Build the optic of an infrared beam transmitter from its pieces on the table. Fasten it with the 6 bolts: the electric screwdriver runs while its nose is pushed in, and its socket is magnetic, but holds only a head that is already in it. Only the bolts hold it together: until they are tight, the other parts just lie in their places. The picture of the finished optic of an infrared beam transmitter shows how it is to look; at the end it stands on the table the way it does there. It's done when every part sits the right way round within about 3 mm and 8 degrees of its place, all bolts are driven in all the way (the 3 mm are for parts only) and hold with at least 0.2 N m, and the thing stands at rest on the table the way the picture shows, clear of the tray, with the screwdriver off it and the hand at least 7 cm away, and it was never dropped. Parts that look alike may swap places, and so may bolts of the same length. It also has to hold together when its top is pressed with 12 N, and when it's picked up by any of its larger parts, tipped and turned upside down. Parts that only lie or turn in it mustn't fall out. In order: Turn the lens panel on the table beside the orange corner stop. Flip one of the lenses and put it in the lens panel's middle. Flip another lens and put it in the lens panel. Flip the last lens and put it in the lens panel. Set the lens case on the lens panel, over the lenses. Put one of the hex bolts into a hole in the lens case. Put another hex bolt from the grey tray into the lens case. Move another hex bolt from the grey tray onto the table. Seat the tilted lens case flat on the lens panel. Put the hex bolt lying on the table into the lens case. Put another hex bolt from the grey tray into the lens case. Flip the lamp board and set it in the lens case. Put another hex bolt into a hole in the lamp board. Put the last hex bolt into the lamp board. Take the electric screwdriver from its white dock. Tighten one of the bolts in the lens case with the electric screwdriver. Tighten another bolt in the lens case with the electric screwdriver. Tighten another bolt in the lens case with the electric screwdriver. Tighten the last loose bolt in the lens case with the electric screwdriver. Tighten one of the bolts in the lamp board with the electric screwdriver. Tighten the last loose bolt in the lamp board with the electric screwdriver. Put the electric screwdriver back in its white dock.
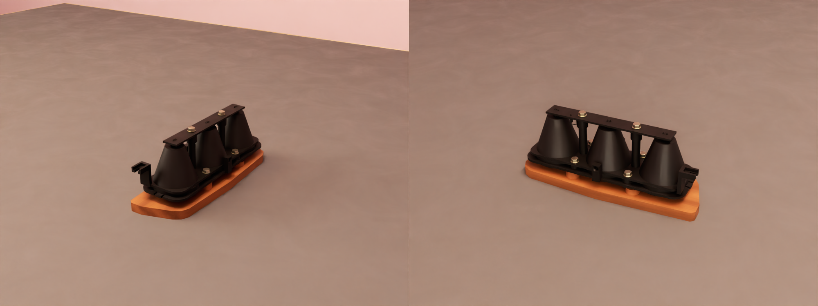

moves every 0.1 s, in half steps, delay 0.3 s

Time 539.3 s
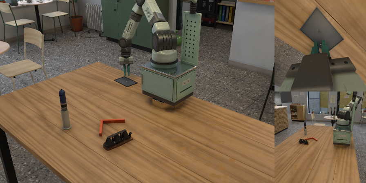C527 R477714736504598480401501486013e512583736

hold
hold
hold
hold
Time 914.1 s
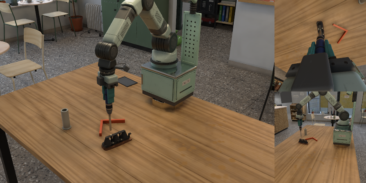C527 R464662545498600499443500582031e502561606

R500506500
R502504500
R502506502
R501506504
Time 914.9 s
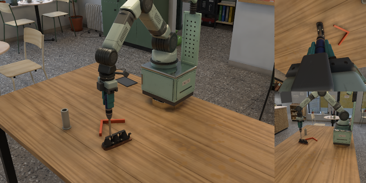C527 R463667545498600498443500582031e500563603

hold
R499504504
R500502502
R498502500
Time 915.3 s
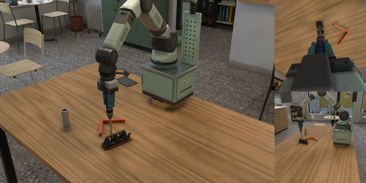C527 R464667546499600499443500582031e500563604

R498504498
R498504498
hold
R498504500
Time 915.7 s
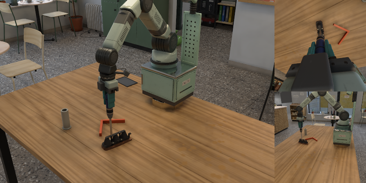C527 R464667546499600499443501582031e500563604

hold
R498506500
hold
hold
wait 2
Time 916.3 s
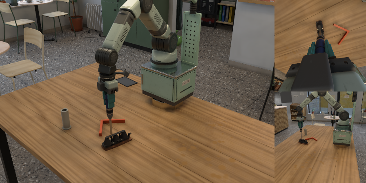C527 R464668546499600499443500582031e500563604

hold
hold
hold
hold
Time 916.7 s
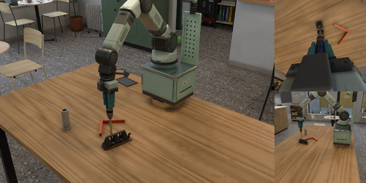C527 R464668546499600499443500582031e500563604

hold
hold
hold
hold
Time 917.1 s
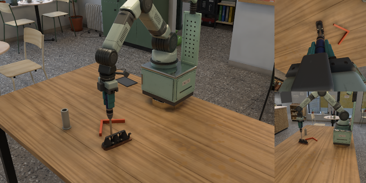C527 R464668546499600499443500582031e500563604

hold
hold
hold
hold
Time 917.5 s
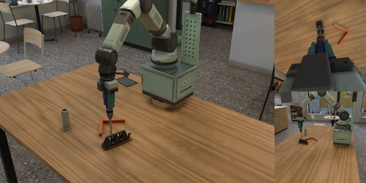C527 R464668546499600499443500582031e500563604

hold
hold
hold
hold
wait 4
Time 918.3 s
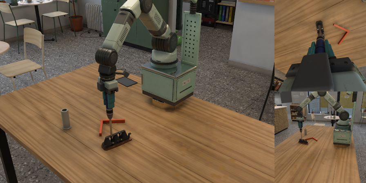C527 R464668546499600499443500582031e500563604

hold
hold
hold
hold
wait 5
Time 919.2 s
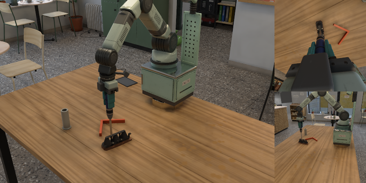C527 R464668546499600499443500582031e500563604

hold
hold
hold
hold
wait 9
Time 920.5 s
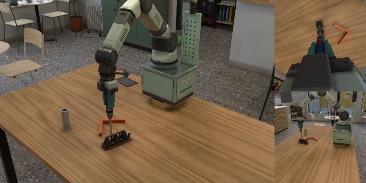C527 R464668546499600499443500582031e500563604

hold
hold
hold
hold
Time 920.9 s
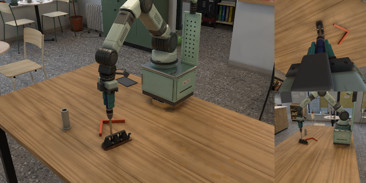C527 R464668546499600499443500582031e500563604

hold
hold
hold
hold
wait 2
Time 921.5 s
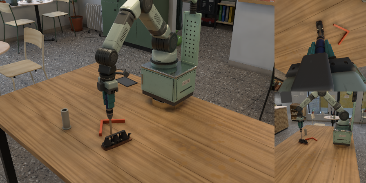C527 R464668546499600499443500582031e500563604

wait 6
R500502500
R498502500
hold
R496502497
R496502497
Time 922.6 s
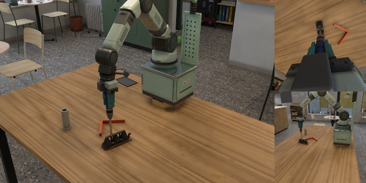C527 R464668546499600499443500582031e500563604

hold
hold
R500504500
R500504502
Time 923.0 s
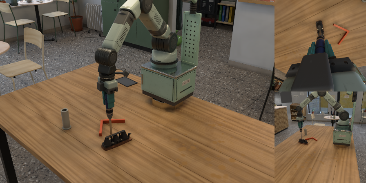C527 R464667545500600499443500582031e500563603

R500504502
hold
R500506500
hold
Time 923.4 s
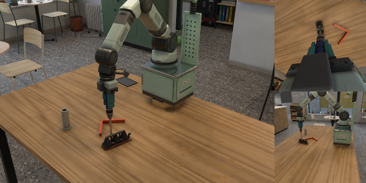C527 R464667546499600499443500582031e500563604

hold
hold
hold
hold
hold
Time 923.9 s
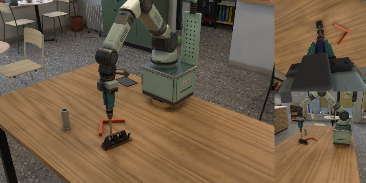C527 R464668546499600499443500582031e500563604

hold
hold
hold
hold
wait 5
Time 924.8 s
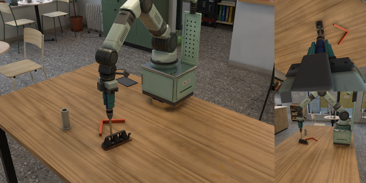C527 R464668546499600499443500582031e500563604

hold
hold
hold
hold
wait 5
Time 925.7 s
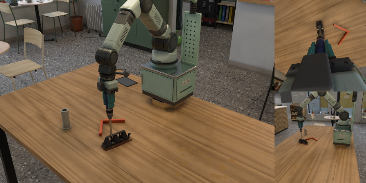C527 R464668546499600499443500582031e500563604

hold
hold
hold
hold
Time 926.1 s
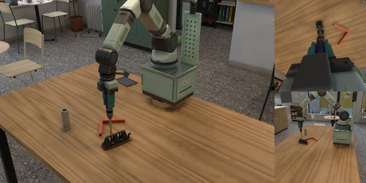C527 R464668546499600499443500582031e500563604

hold
hold
hold
hold
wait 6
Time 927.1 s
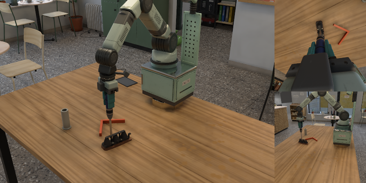C527 R464668546499600499443500582031e500563604

hold
hold
hold
hold
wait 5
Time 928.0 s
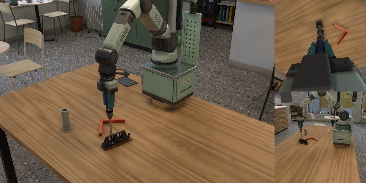C527 R464668546499600499443500582031e500563604

hold
hold
hold
hold
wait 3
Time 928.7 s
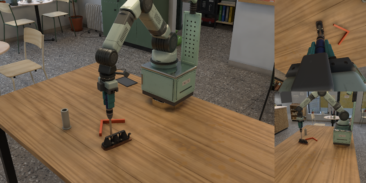C527 R464668546499600499443500582031e500563604

hold
hold
hold
hold
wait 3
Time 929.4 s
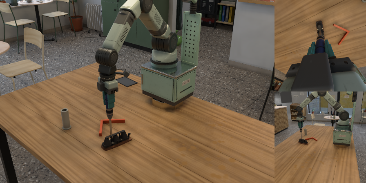C527 R464668546499600499443500582031e500563604

hold
hold
hold
hold
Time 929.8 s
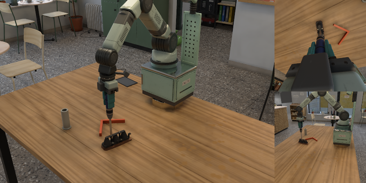C527 R464668546499600499443500582031e500563604

hold
hold
hold
hold
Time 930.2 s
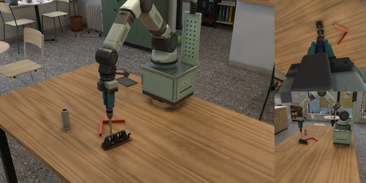C527 R464668546499600499443500582031e500563604

R500502500
hold
R498502500
hold
R496502497
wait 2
R500504500498500502500
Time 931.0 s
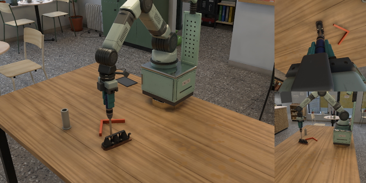C527 R464667545499600499443500582031e500563604

R502504502
hold
hold
R500504500
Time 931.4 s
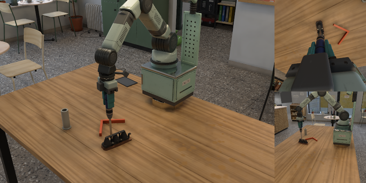C527 R464667545499600499443500582031e500563603

hold
hold
hold
hold
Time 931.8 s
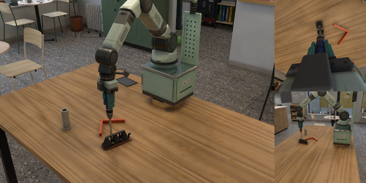C527 R464667546499600499443500582031e500563604

hold
hold
hold
hold
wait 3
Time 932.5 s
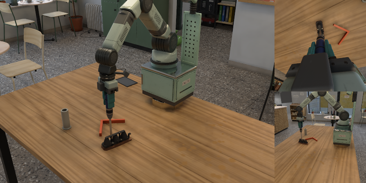C527 R464667546499600499443501582031e500563604

hold
hold
hold
hold
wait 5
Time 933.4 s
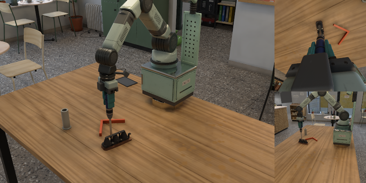C527 R464667546499600499443501582031e500563604

hold
hold
hold
hold
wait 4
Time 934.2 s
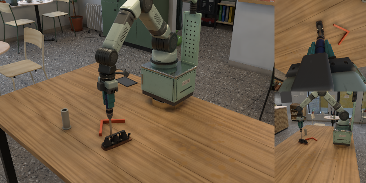C527 R464667546499600499443501582031e500563604

hold
hold
hold
hold
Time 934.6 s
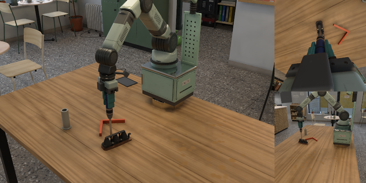C527 R464667546499600499443501582031e500563604

hold
hold
hold
hold
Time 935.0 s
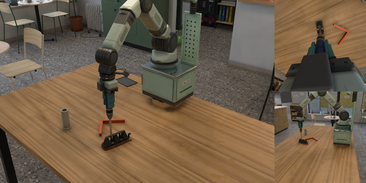C527 R464667546499600499443501582031e500563604

hold
hold
hold
hold
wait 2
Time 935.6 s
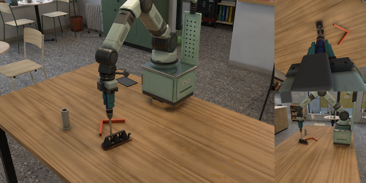C527 R464667546499600499443501582031e500563604

hold
hold
hold
hold
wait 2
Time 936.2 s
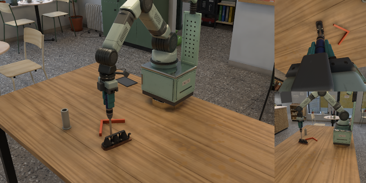C527 R464667546499600499443501582031e500563604

hold
hold
hold
hold
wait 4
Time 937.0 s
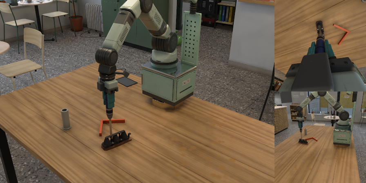C527 R464667546499600499443501582031e500563604

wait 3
R500502500
R500496500
R500492500
R500482500
R500472498
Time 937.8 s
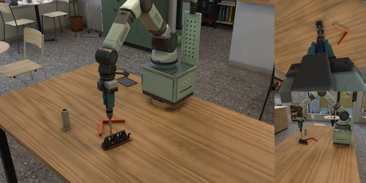C527 R464667546499600499443501582031e500563604

R498466498
R498466498
R498470498
R498476498500502500500
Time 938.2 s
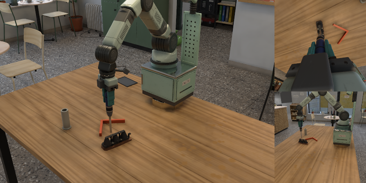C527 R464664545499600498443501582031e501562605

R500486500
R500494500
hold
hold
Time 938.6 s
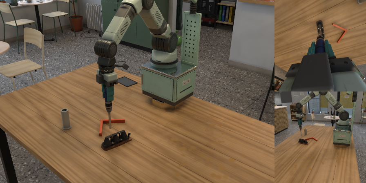C527 R464659545499600498443501582031e502560606

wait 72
R500506500
R502516502
R503530504
R503538504
R502534502
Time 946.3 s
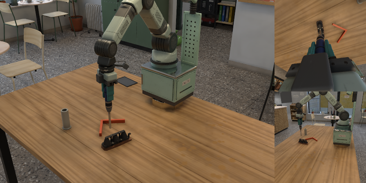C527 R464658545499600498443501582031e502560606

R502522502
R500510500
R500506500
R498504498
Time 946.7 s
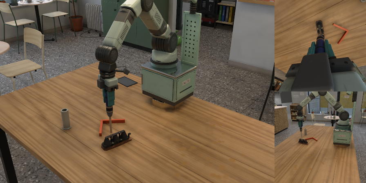C527 R464666546499600499443500582031e501562605

R498502498
R496504497
R496504497
R496502497
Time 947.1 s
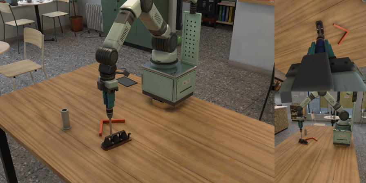C527 R464667546499600499443500582031e501562604

R496502497
hold
hold
R500502502
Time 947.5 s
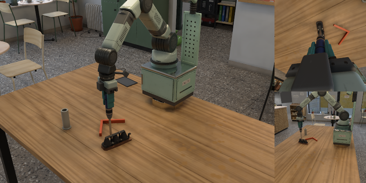C527 R463667545499600498443501582031e500563604

hold
hold
R500504502
hold
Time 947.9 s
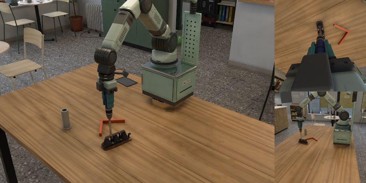C527 R463667545500600498443501582031e500563604

hold
hold
hold
hold
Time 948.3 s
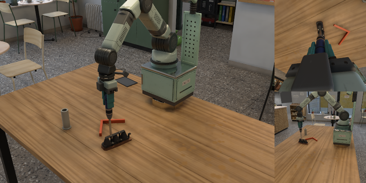C527 R463667545499600498443501582031e500563604

hold
hold
hold
hold
